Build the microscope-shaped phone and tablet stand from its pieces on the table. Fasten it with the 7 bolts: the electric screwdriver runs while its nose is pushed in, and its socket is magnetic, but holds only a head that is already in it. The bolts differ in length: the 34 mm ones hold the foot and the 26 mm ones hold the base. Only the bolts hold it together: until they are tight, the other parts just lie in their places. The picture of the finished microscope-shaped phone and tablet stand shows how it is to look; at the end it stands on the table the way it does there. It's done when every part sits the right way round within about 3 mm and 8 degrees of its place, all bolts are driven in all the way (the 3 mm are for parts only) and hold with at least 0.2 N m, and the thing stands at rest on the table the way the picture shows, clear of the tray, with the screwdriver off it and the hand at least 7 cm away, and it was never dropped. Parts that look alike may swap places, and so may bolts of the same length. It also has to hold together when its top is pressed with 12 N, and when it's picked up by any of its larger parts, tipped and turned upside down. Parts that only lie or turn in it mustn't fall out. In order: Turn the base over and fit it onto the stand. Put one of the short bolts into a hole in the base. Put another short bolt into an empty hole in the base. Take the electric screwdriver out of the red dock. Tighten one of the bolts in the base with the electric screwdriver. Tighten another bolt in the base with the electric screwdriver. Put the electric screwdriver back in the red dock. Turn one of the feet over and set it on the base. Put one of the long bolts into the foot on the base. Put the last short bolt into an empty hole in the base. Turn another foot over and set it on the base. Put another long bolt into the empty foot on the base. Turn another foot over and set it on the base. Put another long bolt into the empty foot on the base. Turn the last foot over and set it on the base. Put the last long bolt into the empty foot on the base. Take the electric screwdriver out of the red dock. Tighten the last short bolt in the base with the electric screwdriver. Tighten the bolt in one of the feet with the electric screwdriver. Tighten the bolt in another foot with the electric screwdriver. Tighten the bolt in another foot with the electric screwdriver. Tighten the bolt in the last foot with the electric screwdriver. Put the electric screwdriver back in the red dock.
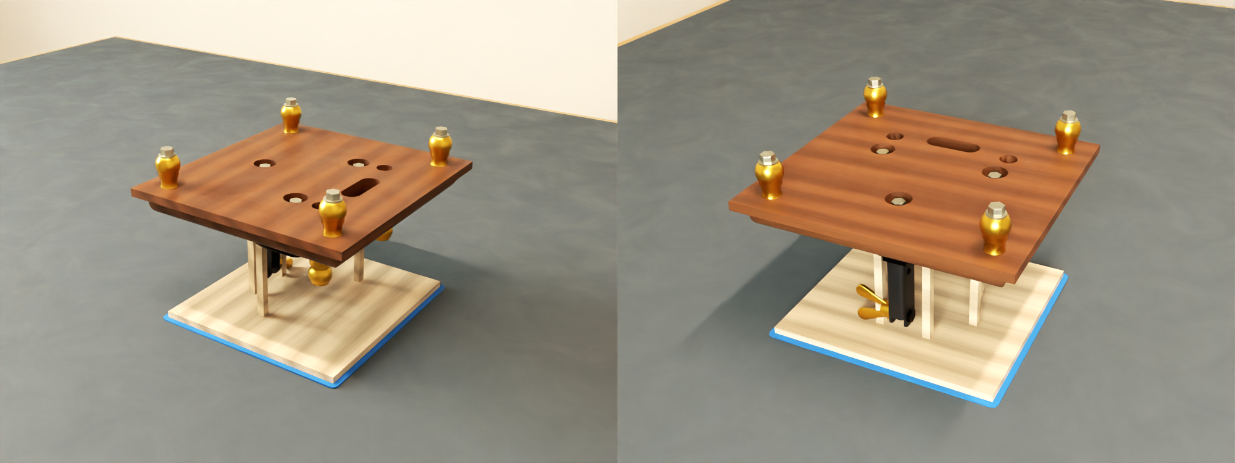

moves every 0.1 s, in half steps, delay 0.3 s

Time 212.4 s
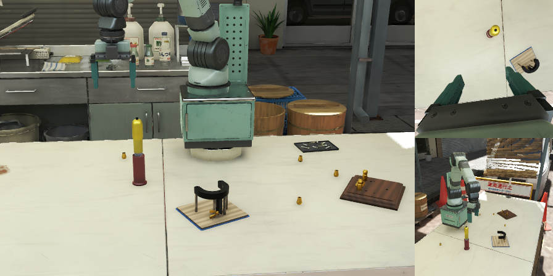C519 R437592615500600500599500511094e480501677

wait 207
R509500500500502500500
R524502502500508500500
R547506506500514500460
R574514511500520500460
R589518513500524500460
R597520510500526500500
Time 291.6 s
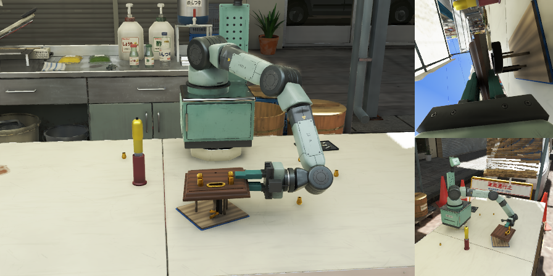C519 R524650584400500495499600502023e560593639

R495448518507466472500
R494452519508466473500
R492456518511464472500
R487458516514462471500
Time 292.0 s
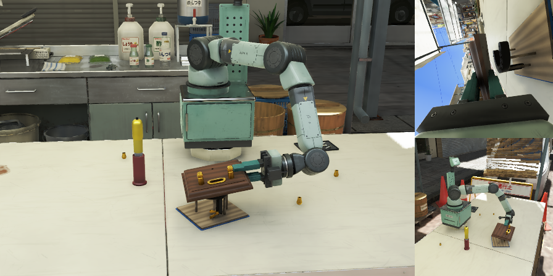C519 R523644585403513479512599506023e562571642

R483460514518462471500
R483462514519462474500
R482462513521462475500
R481464510523462476500
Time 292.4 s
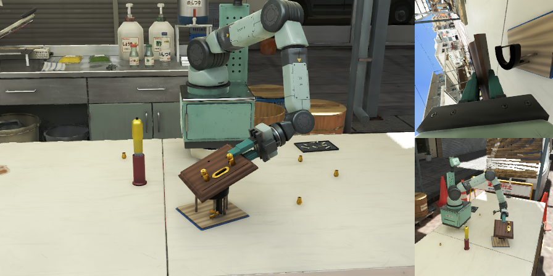C519 R521635589418537455531593520023e558541650

R478466506523464479500
R478468502525462480500
R479472500527460481500
R482474499528462483500
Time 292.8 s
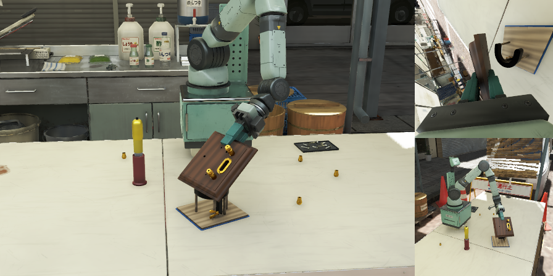C519 R518628591444560443540580545023e544519659

R488480498524468490500
R490484497517476494500
R493488496512482495500
R494488494512484495500
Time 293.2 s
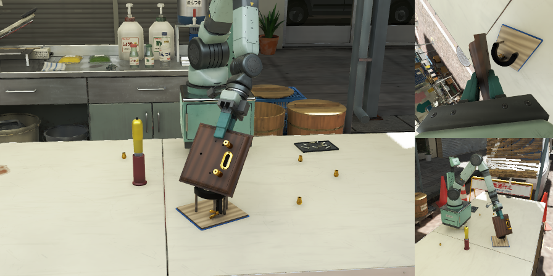C519 R513623592472579445534562571023e527507666

R494488494514480496500
R492488493515478497500
R493488492515478497500
R495488493516478495500
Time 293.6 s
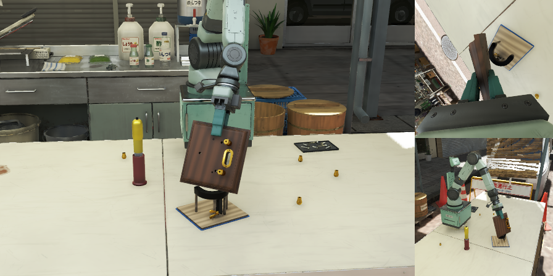C519 R512621591484586452525551582023e520504667

R493490492521472496500e417514484
R492490486529464498500
R494490485532460500500
R496492486532458500500
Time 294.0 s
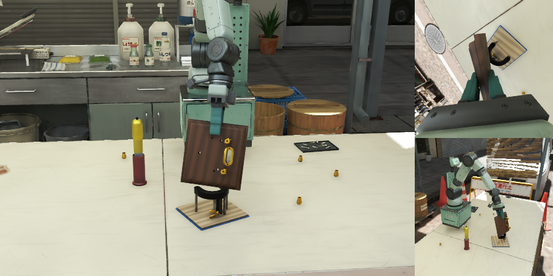C519 R510619590493592461513540591023e500504665

R501496487533458502500
R501496487534458505500
R504500489532458509500
R506502490526462510500
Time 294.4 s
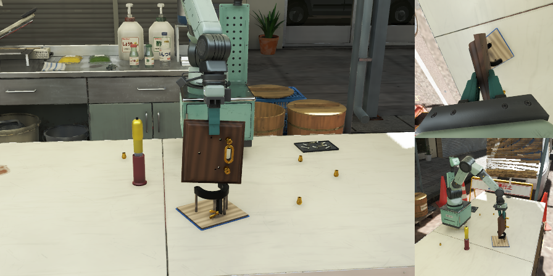C519 R509617588502599483487517598023e484511658

R508506490527462513500
R508508490530460517500
R511510492529460518500
R513512493528460520500
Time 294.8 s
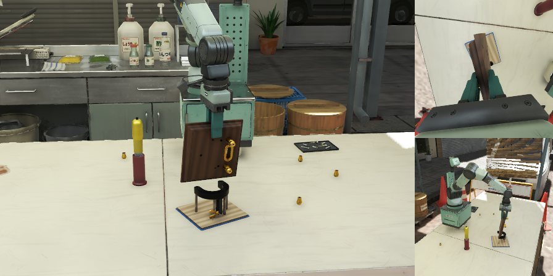C519 R510617585498600507459493591023e482521647

R511514497524460523500
R513518498523460524500
R516518500524458527500
R517520503521460528500
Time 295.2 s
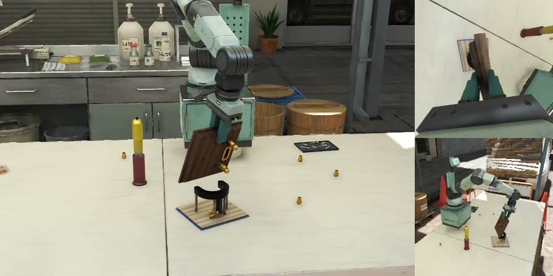C519 R512620584480595525437468571023e490532636

R518520505518460529500
R514520508516462529500
R515522510512462532500
R514522512509462533500
